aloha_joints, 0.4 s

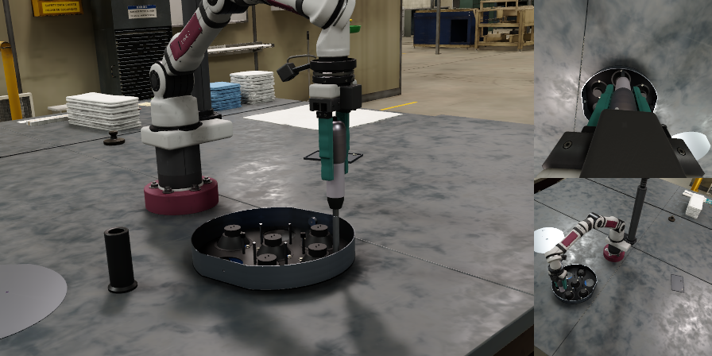R joints 5 50 53 -27 91 -44, 527 -46 182, 0 0 -100, 21 -98 0, 35. Camera 1169 -741 435, -73 63 -27, 66 75 -5
[0.087, 0.872, 0.932, -0.470, 1.594, -0.767, 0.44]

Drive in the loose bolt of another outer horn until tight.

[0.084, 0.882, 0.891, -0.486, 1.634, -0.779, 0.00]
